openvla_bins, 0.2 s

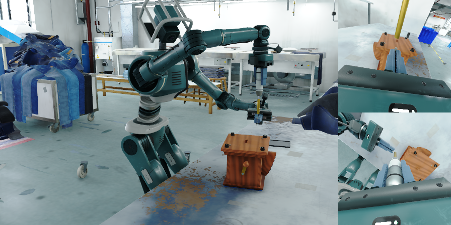R 395 -133 1529, 6 97 25, 43 21 -88, 31. L 396 35 1587, -34 27 -90, -94 -7 34, 2. Base. Camera 623, -2 -97 -24

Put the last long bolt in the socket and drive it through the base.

128 132 134 128 128 128 0 128 128 128 128 128 128 11 128 128 128
